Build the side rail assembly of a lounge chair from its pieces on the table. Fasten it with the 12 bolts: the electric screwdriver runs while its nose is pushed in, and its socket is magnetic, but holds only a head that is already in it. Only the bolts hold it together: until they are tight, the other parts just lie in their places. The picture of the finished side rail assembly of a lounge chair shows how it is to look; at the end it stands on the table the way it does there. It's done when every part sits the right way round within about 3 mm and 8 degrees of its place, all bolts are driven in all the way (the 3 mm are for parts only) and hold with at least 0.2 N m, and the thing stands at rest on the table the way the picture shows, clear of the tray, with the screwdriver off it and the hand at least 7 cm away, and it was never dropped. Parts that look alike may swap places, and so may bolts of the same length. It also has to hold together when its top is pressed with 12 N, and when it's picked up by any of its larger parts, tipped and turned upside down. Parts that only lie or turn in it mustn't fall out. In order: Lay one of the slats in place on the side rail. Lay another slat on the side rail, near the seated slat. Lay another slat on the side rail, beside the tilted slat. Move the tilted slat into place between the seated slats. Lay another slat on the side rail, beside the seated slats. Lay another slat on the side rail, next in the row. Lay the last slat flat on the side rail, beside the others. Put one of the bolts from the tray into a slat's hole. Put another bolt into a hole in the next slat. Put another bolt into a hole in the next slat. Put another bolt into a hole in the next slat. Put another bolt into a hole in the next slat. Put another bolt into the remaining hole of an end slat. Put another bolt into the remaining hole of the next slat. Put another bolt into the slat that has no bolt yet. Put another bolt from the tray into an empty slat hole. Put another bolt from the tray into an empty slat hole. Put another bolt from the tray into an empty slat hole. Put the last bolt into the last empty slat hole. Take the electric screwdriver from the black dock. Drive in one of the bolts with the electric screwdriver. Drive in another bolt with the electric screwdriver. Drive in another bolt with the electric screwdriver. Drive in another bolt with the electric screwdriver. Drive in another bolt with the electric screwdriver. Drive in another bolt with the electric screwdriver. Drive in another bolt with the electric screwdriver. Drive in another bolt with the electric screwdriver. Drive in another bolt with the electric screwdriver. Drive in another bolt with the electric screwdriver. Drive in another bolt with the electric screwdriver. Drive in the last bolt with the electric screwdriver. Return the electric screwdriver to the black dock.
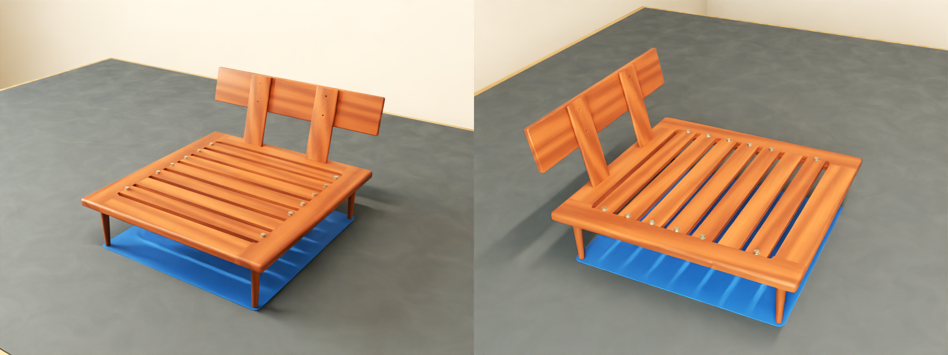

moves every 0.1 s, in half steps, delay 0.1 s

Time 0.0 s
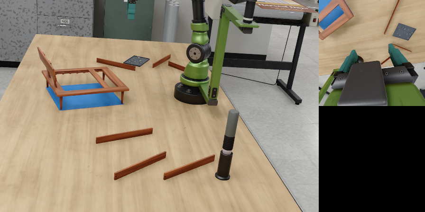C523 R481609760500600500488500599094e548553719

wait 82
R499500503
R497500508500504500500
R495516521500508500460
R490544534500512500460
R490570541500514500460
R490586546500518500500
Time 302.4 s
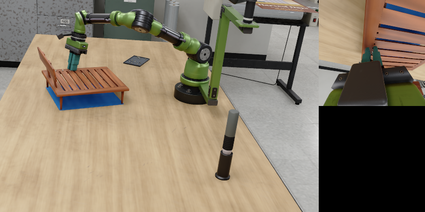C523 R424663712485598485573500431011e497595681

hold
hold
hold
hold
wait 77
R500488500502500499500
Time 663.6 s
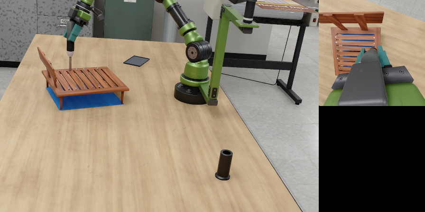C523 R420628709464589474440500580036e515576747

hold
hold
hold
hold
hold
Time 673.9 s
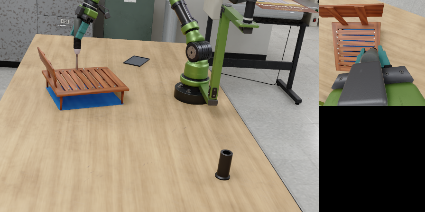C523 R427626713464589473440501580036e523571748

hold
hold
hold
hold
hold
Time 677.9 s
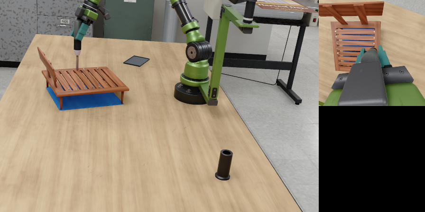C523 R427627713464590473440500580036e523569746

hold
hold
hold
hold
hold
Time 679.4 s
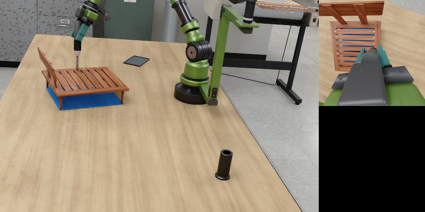C523 R427628713464590473440500580036e523569746

hold
R500510500
hold
R500510500
hold
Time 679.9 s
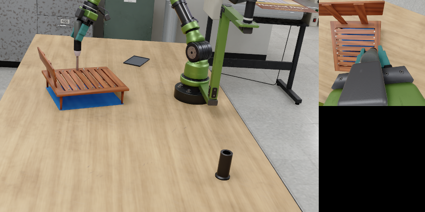C523 R427628713464590473440500580036e523569746

R500510500
hold
R500512500
hold
hold
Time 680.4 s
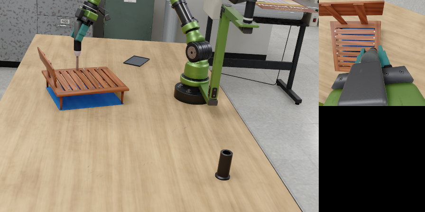C523 R427628713464590474440500580036e523569746

hold
hold
hold
hold
hold
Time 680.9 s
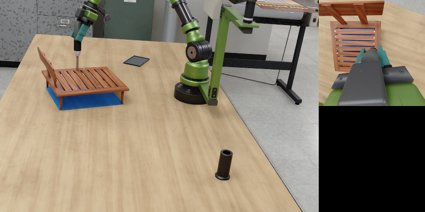C523 R427628713464590474440500580036e523569746

hold
hold
hold
hold
hold
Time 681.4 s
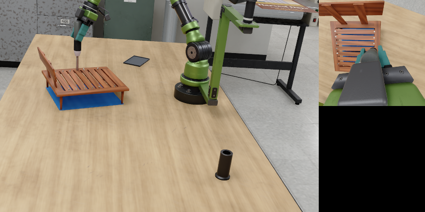C523 R427628713464590474440500580036e523569746

hold
hold
hold
hold
hold
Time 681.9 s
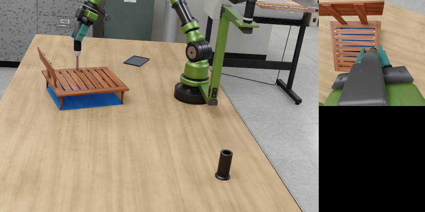C523 R427628713464590474440500580036e523569746

hold
hold
hold
hold
hold
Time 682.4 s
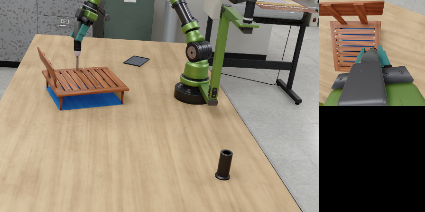C523 R427628713464590474440500580036e523569746

hold
hold
hold
R501504502
R501492502
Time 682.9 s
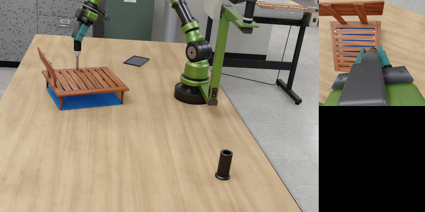C523 R427628713464589473440500580036e523569746

R503480501
R505470502e508484480
R513466504e517476471
R522476509e527474477
R523488511
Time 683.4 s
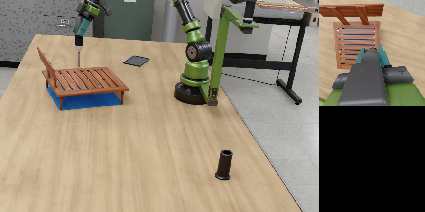C523 R430622714464590473440500580036e527565742

R519494511e520484487
R513496507
hold
hold
hold
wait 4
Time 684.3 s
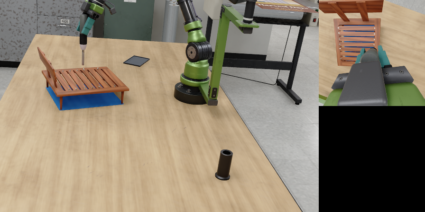C523 R433621716464590473440500580036e530563740

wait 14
R503504501
R506512504
R507516505e505496493
R504516503
R500512500e497498490
R498508501
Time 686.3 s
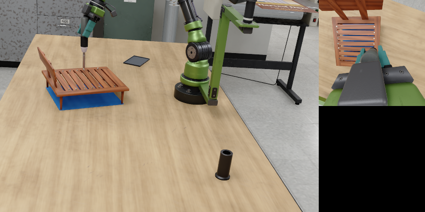C523 R434625716464590473440500580036e531562739

R499504498e497498490
R499504498
R499508498e497498490
R500512500
R500512500
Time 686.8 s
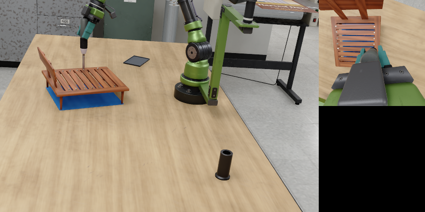C523 R433626716464590474440500580036e530561737

R500512500e498498492
R500508500
R503502501
R505498502
R506498504
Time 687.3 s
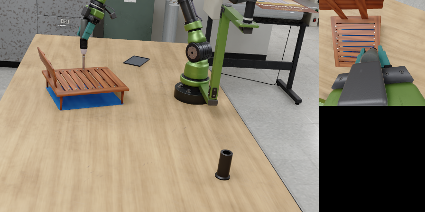C523 R434626716464589473440500580036e531561735

R506498504
hold
R503500501
hold
hold
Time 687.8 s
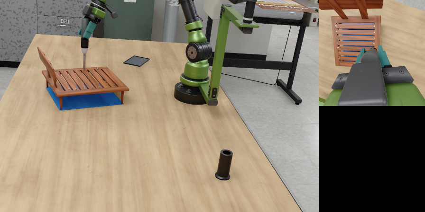C523 R434626716464589473440500580036e532560735

hold
hold
hold
hold
hold
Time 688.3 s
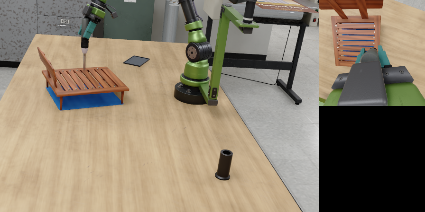C523 R434626716464589473440500580036e532560735

hold
hold
hold
hold
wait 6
R502502499
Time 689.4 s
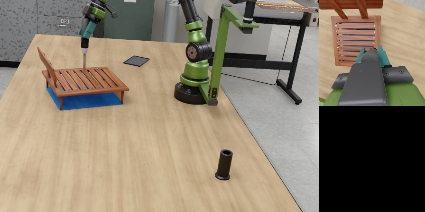C523 R434626716464589473440500580036e532560735

R500506500
R500510500
R500512500
R500512500
R500510500
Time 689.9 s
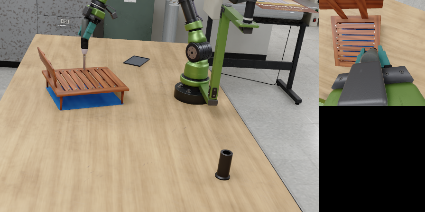C523 R434627716464589474440500580036e531560735

R500510500
R500510500
hold
hold
hold
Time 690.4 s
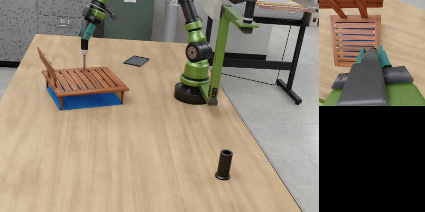C523 R434627716464590474440500580036e531561735

hold
hold
hold
hold
hold
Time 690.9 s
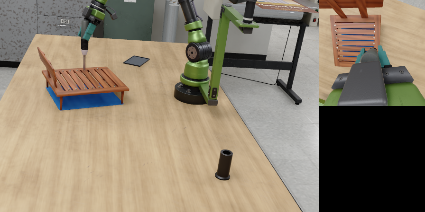C523 R434627716464590474440500580036e531561735

hold
hold
hold
hold
hold
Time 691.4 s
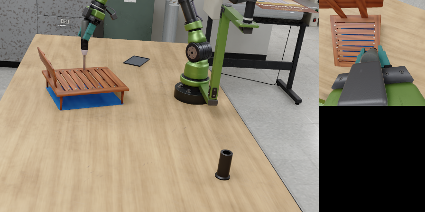C523 R434628716464590474440500580036e531561735

hold
hold
hold
R500508500
R500510500
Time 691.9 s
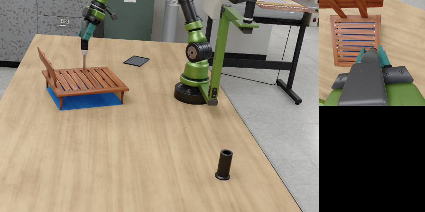C523 R434628716464590474440500580036e531561736

R500510500
R500510500
hold
hold
R500510500
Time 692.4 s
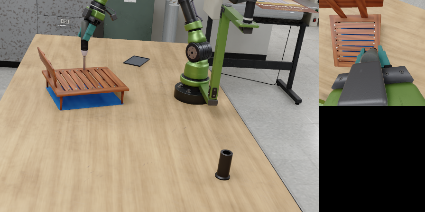C523 R434628716464590474440500580036e531561736

hold
hold
hold
hold
hold
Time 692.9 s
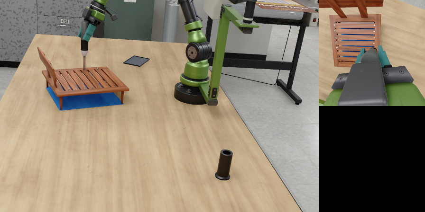C523 R434628716464590474440500580036e531561736

hold
hold
R498510501
hold
R500510500
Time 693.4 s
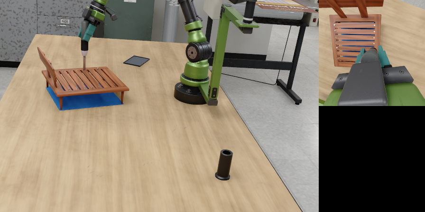C523 R434628716465590474440500580036e530561736

R500512500
hold
hold
R501512502
hold
